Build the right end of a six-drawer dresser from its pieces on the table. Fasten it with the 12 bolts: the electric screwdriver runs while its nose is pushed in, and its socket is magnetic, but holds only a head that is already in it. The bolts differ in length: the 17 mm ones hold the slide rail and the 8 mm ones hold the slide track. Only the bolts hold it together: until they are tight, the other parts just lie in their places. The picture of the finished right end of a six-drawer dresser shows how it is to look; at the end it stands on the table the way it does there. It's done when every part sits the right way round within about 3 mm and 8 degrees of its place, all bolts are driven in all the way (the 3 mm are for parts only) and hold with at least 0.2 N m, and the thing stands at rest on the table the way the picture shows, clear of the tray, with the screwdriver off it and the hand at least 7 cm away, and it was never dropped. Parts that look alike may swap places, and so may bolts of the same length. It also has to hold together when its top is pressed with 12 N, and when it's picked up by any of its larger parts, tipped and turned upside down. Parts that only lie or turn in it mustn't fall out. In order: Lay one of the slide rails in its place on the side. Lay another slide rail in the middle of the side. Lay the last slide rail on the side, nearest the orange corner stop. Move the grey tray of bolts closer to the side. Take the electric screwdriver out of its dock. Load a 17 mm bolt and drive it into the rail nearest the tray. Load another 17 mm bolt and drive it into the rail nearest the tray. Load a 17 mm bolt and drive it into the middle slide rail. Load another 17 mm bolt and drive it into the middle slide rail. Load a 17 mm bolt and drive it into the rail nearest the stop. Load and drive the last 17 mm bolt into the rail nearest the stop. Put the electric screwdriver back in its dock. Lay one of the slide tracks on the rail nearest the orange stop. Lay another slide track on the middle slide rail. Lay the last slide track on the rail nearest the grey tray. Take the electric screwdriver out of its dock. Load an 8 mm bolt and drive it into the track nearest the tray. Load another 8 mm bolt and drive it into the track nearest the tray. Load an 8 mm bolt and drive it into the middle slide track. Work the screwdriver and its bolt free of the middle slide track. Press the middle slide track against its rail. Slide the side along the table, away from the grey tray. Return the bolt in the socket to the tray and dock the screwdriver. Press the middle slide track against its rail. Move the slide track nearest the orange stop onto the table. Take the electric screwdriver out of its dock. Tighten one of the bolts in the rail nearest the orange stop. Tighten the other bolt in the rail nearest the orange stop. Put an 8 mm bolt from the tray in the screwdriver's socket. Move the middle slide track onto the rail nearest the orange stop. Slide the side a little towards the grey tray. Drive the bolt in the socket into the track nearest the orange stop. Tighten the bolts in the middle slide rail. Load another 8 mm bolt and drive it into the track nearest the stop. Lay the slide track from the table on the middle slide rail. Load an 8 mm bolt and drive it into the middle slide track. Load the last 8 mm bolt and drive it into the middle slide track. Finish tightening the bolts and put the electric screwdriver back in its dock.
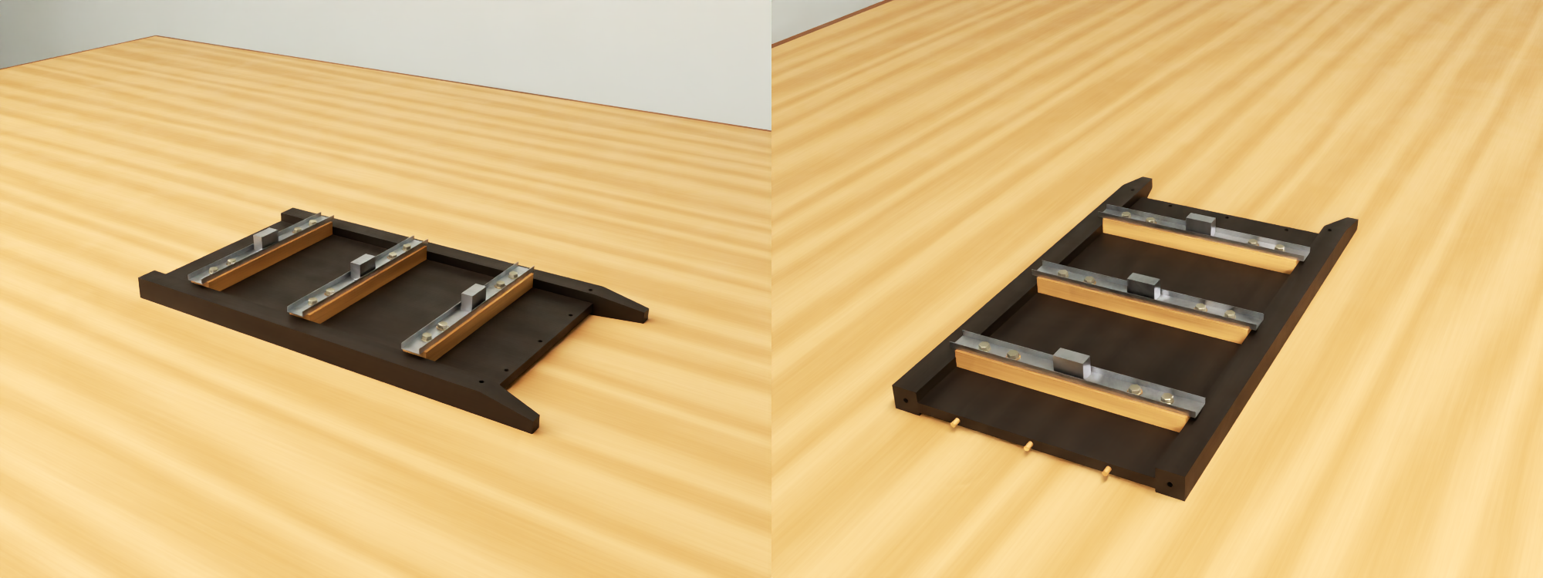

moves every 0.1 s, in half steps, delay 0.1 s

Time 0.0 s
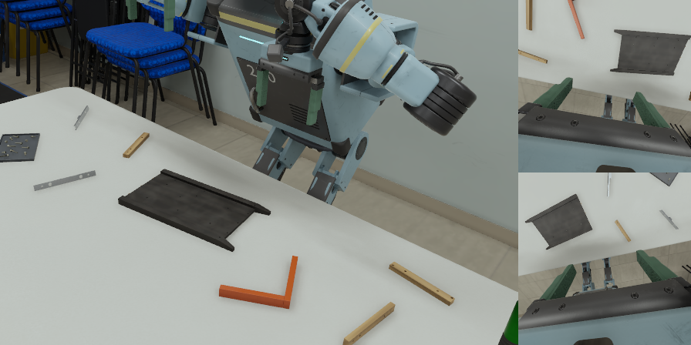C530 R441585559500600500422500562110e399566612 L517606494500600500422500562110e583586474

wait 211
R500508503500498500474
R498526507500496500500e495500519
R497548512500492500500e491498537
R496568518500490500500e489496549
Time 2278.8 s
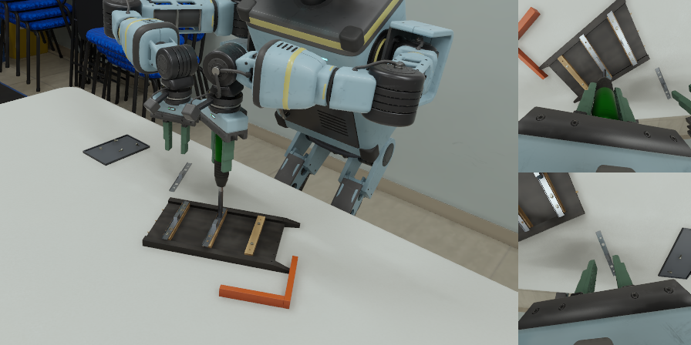C530 R459653535500600501405500531030e416593599 L487639495500600500448500585031e561584473

hold
hold
hold
hold
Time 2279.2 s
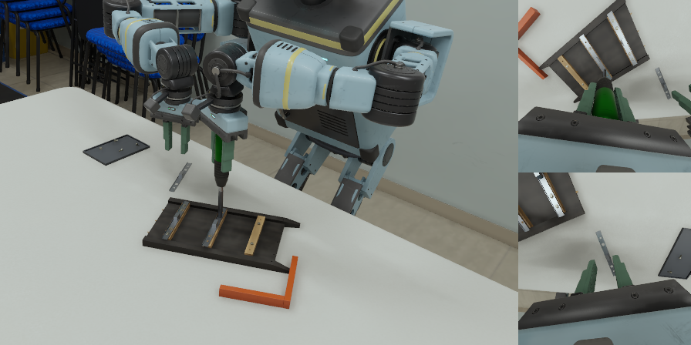C530 R459653535500600501405500531030e416593599 L487639495500600500448500585031e561584473

hold
hold
hold
hold
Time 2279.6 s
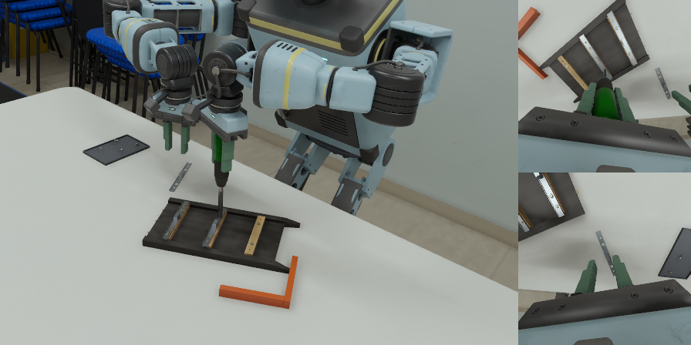C530 R459653535500600501405500531030e416593599 L487639495500600500448500585031e561584473

hold
hold
L500500500
L502502499
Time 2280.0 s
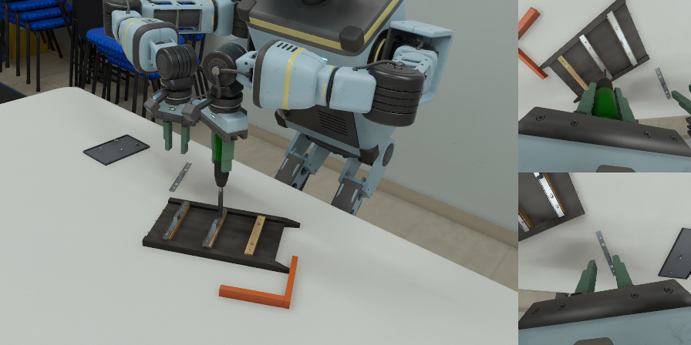C530 R459653535500600501405500531030e416593599 L487639495500600500448500585031e561584473

hold
hold
hold
hold
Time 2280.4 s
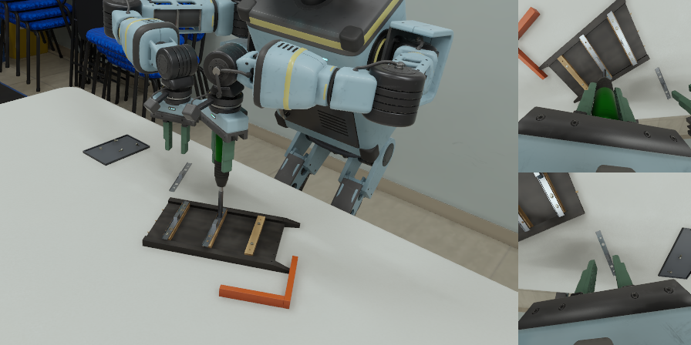C530 R459653536500600501405500531030e416593599 L487639495500600500448500585031e561584473

hold
hold
hold
hold
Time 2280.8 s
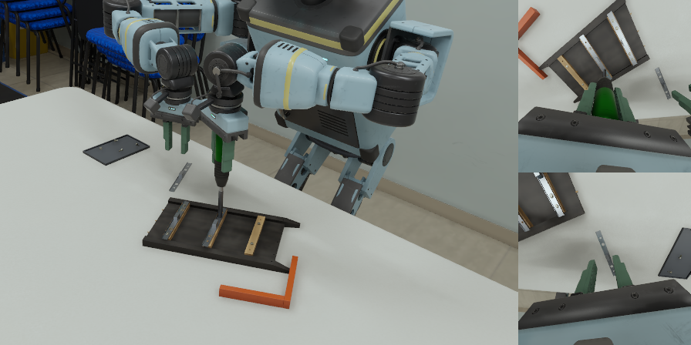C530 R459653536500600501405500531030e416593599 L487639495500600500448500585031e561584473

hold
hold
hold
hold
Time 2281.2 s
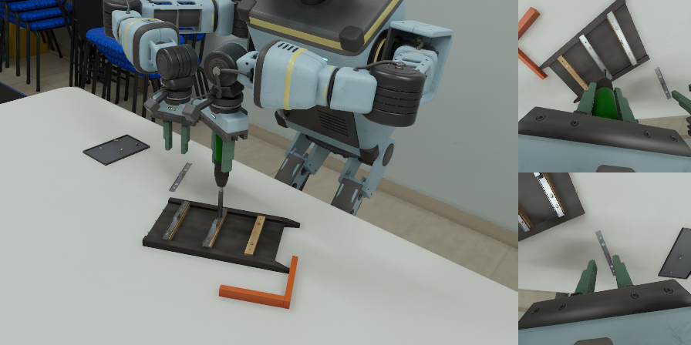C530 R459653536500600501405500531030e416593599 L487639495500600500448500585031e561584472

hold
hold
hold
hold
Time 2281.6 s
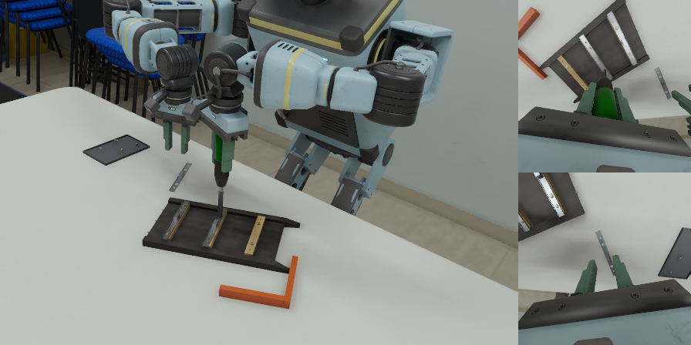C530 R459653536500600501405500531030e416593599 L487639495500600500448500585031e561584472

hold
hold
hold
hold
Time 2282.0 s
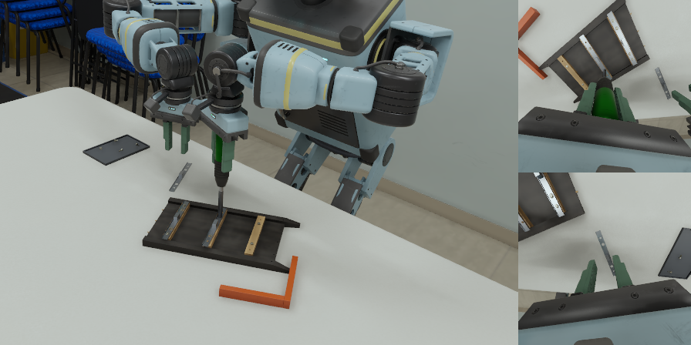C530 R459653536500600501405500531030e416593599 L487639495500600500448500585031e561584472

hold
hold
hold
hold
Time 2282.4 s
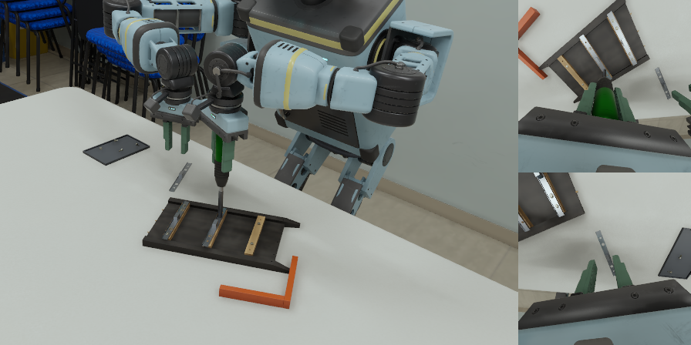C530 R459653536500600501405500531030e416593599 L487639495500600500448500585031e561584472

hold
hold
hold
hold
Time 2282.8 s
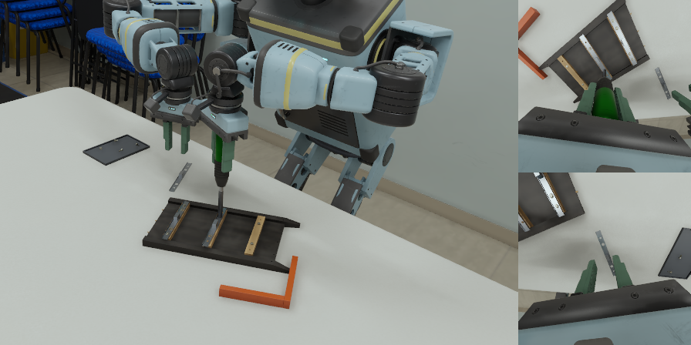C530 R459653536500600501405500531030e416593599 L487639495500600500448500585031e561584472

hold
hold
hold
hold
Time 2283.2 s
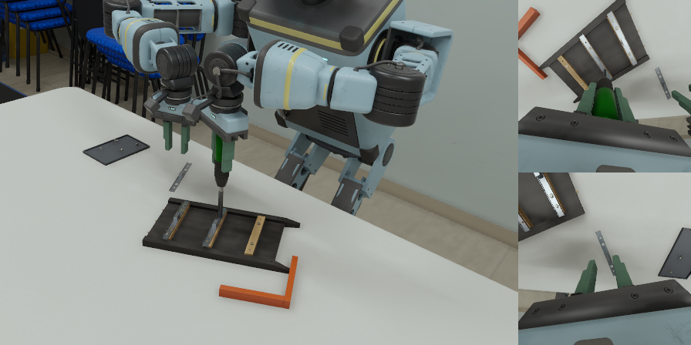C530 R459653536500600501405500531030e416593599 L487639495500600500448500585031e561584472

hold
hold
hold
hold
